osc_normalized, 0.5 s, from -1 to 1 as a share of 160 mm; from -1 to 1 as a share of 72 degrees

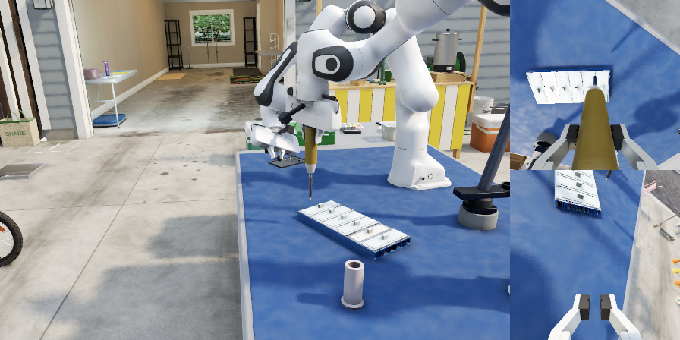R 556 -369 880, 0 77 -64, 86 33 39, 12. L 491 -51 1034, 1 -1 -100, 47 -88 1, 35. Camera 709 1048 1322, -5 -94 -33, -100 6 -3

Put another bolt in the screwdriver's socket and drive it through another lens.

[-0.100, -0.700, -0.164, -0.253, -0.190, 0.232, 0.77, -0.008, 0.012, -0.222, 0.000, 0.000, 0.000, 0.38]
